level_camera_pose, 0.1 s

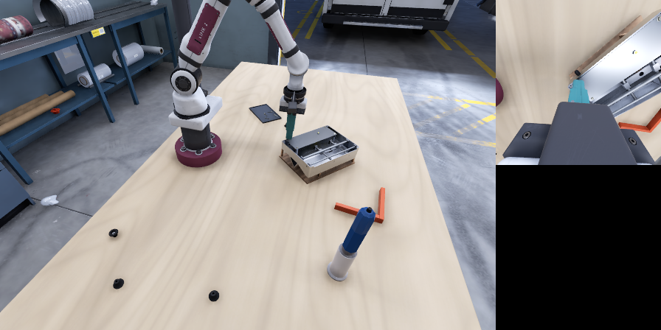R 144 497 719, 1 100 0, 96 -1 -30, 0. Camera 591, 0 66 75, 100 0 0
R536624430501600500596499470000

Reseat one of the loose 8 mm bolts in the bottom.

R536625430500600500596500470000
